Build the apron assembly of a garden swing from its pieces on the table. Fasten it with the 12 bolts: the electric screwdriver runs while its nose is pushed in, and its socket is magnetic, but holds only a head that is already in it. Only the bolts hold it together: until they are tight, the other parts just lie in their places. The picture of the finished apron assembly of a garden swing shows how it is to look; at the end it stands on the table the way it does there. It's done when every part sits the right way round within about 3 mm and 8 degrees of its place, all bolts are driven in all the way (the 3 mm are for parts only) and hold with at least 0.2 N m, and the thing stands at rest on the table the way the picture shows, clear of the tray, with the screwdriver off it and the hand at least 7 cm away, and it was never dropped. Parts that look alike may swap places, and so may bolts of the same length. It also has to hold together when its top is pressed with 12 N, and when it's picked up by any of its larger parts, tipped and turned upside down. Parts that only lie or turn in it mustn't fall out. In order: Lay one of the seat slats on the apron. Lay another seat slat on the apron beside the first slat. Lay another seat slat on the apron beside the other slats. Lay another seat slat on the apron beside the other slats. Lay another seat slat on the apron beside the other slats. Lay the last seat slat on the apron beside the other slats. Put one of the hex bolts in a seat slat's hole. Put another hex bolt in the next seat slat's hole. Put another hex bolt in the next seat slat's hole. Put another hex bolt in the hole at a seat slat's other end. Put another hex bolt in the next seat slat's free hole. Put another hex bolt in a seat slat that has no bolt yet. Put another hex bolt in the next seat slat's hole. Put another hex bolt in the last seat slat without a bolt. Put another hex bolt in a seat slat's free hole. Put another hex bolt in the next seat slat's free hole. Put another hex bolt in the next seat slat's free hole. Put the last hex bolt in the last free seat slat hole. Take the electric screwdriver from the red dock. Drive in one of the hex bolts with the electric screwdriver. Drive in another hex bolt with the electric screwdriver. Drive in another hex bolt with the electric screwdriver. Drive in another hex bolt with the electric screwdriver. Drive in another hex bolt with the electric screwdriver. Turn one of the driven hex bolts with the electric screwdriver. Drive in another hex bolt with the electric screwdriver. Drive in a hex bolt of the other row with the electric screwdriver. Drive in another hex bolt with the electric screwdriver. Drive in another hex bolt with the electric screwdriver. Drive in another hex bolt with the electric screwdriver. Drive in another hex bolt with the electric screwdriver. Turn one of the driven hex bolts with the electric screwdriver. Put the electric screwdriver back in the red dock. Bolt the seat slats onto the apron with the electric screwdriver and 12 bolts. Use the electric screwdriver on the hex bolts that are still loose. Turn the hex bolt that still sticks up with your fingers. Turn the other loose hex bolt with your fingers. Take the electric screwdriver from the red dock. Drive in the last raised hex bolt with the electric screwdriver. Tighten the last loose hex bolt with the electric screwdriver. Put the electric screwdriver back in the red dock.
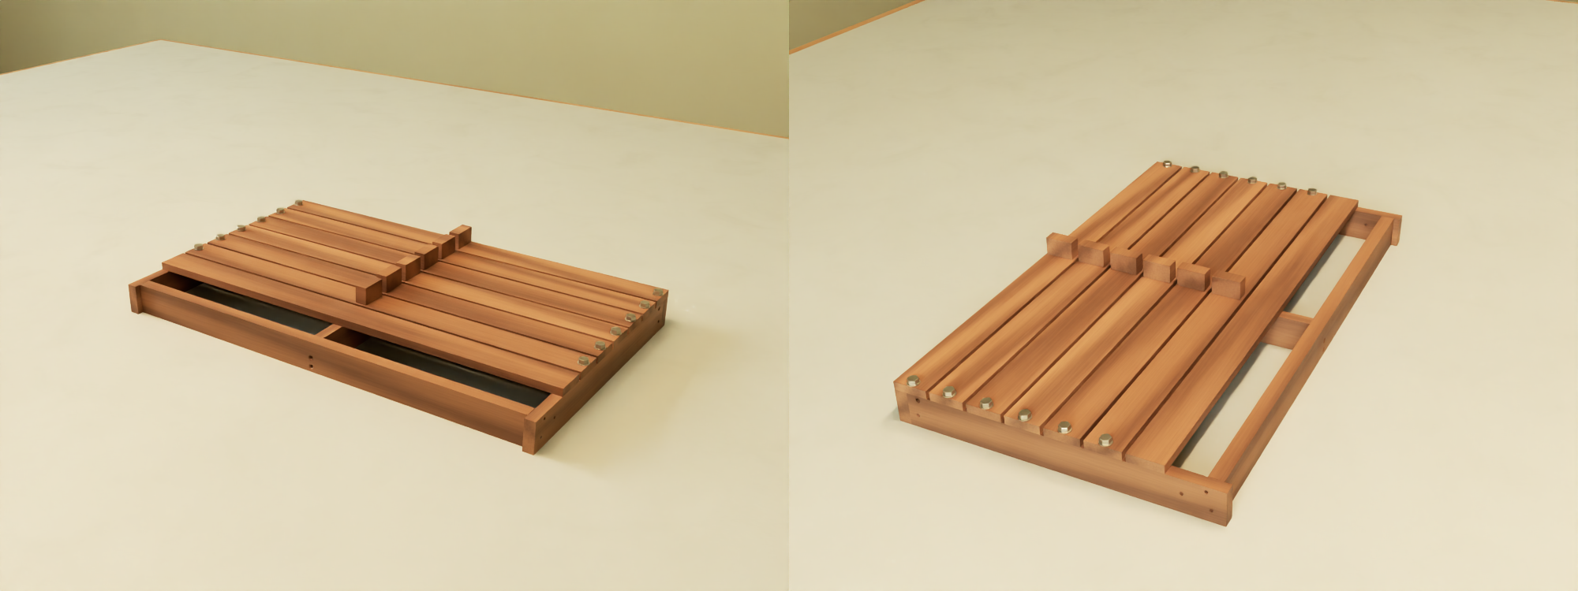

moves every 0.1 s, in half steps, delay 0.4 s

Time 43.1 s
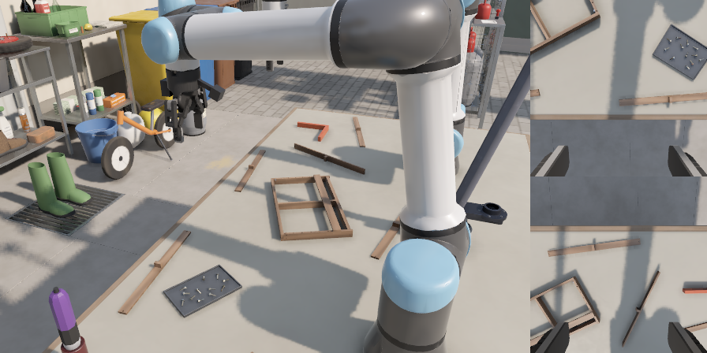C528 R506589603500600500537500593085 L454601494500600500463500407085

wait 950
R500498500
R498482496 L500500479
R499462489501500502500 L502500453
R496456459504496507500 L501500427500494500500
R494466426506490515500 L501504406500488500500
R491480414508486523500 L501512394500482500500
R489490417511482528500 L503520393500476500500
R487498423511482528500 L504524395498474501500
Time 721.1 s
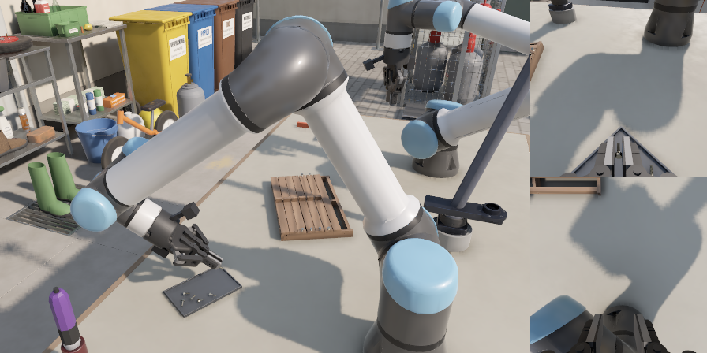C528 R595610583501600500491500600030 L473656446578562486483500401006

L529494523509526525500
L527496524511526524500
L525494525512526523500
L527492524512526521500
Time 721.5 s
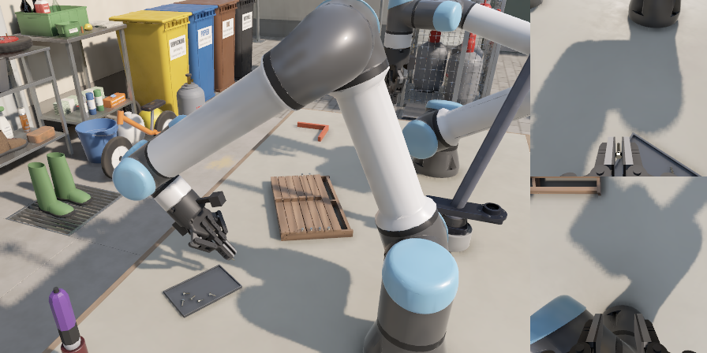C528 R595610583501600500491500600030 L480654452561575476463500407006

L528492526513528520500
L529494528516528521500
L528494526516526521500
L529494528517526518500
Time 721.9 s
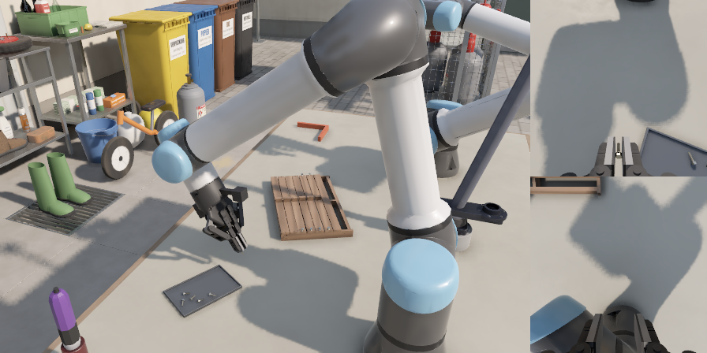C528 R595610583501600500491500600030 L486652457543586472445500416006

L530496529519526517500
L532496530520526516500
L533494527520526516500
L533494527520526516500
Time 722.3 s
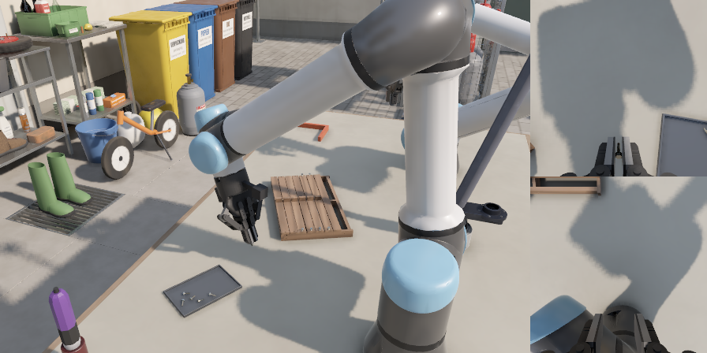C528 R595610583501600500491500600030 L492651463524594476429500429006

L531496527521526514500
L529496528522526511500
L529496528522526511500
L532496528524528510500
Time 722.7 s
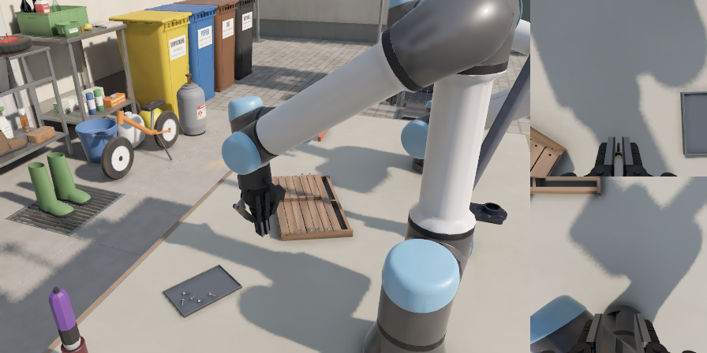C528 R595610583501600500491501600030 L499650469508599487417499445006

L532500528525528509500
L531502527524526507500
L529504528524526507500
L530508529523526505500
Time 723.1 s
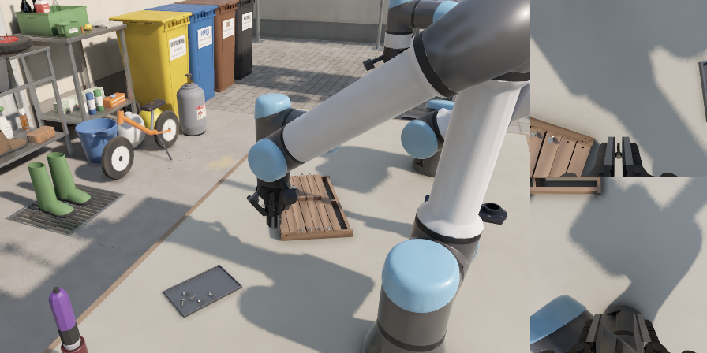C528 R595610583501600500491501600030 L505649475499600502407500463006

L533518532524524503500
L530530529520520503500
L519540517512512500500
L508536507
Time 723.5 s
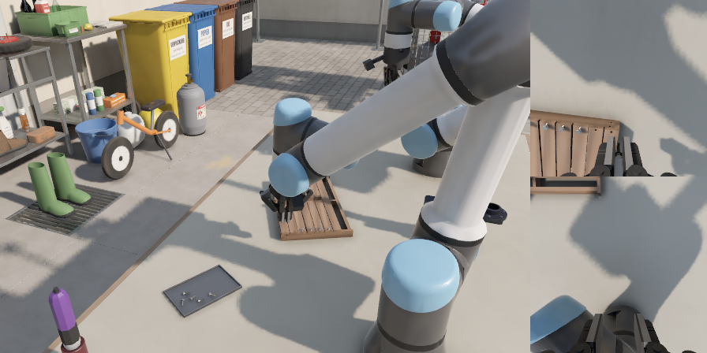C528 R595610583501600500491501600030 L512650481496598520402499482006

L503522501502500499500
hold
hold
hold
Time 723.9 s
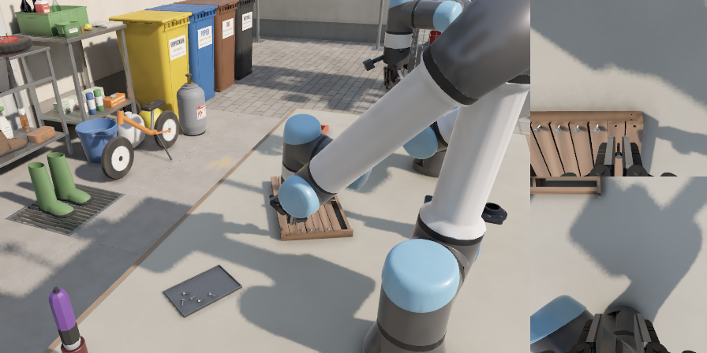C528 R595610583501600500491500600030 L516657486497595530400500492006

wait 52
L500502500
L500506500
L501510497
L501510497
L502508499
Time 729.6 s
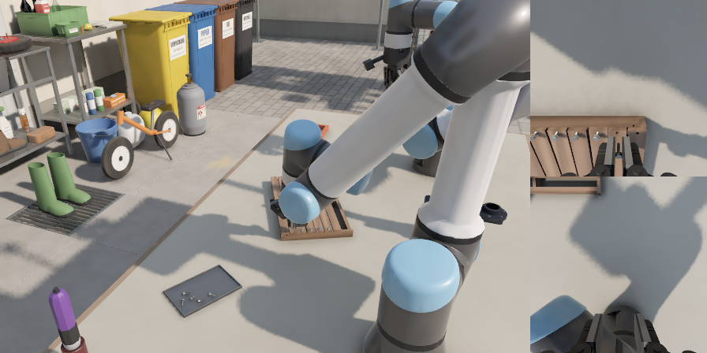C528 R595610583501600500491500600030 L516658485497595530400500491006

L500506500
L500504500
hold
hold
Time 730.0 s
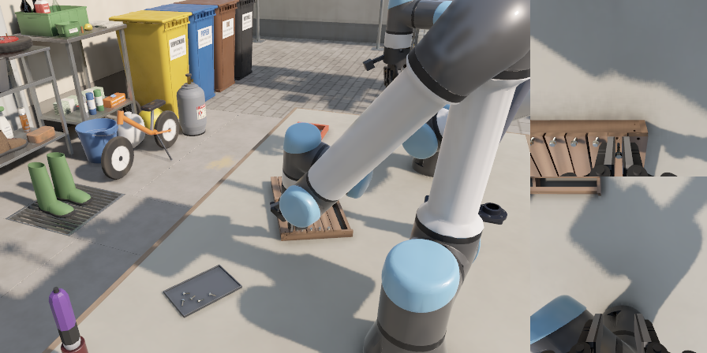C528 R595610583501600500491500600030 L517660485497595530400500492006

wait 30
L502500499
L502502499
L502506499
L500510500
L498510501
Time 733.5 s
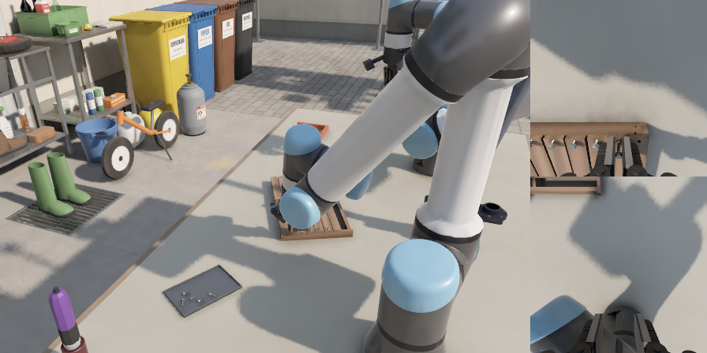C528 R595610583501600500491500600030 L517661485497595530400500491006

L498506501
L500504500
L500504500
hold
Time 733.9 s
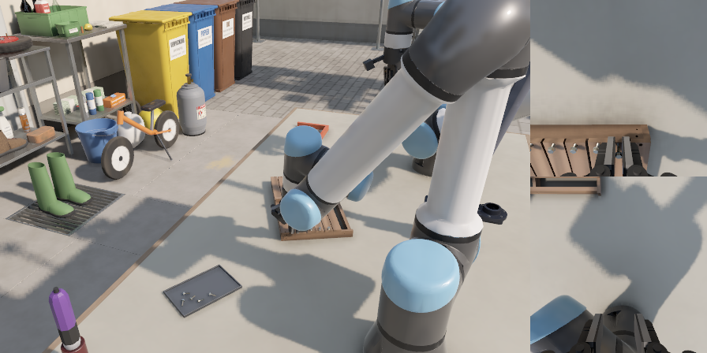C528 R595610583501600500491500600030 L517662485497595530400500492006

hold
hold
hold
hold
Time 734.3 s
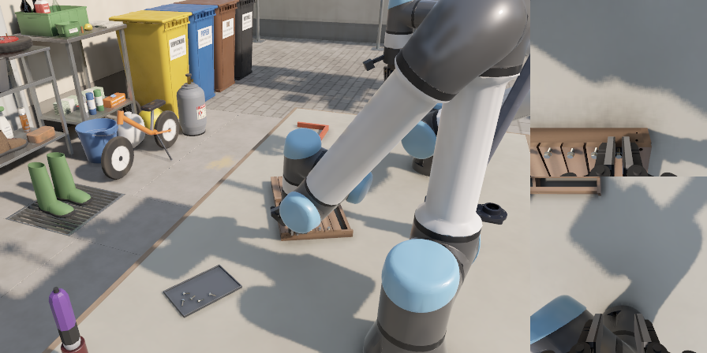C528 R595610583501600500491500600030 L517663485497595530400500491006

hold
hold
hold
hold
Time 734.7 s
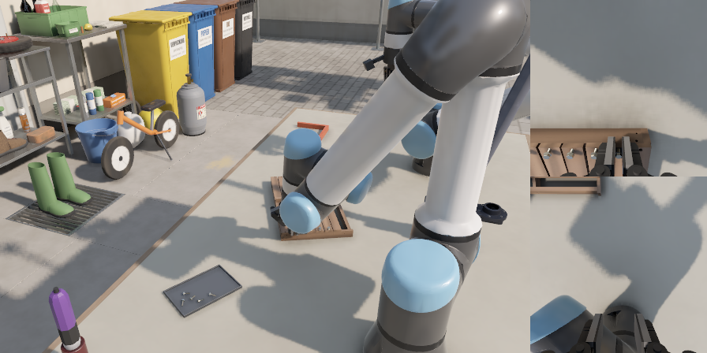C528 R595610583501600500491500600030 L517663485497595530400500491006

hold
hold
hold
hold
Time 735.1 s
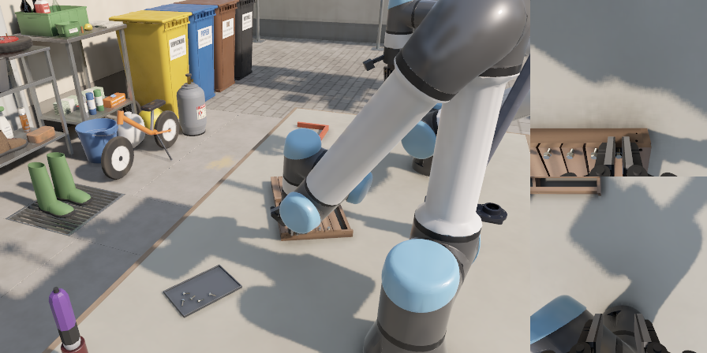C528 R595610583501600500491500600030 L517663485497595530400500491006

hold
hold
L500502500500500500514
L500502500500500500504
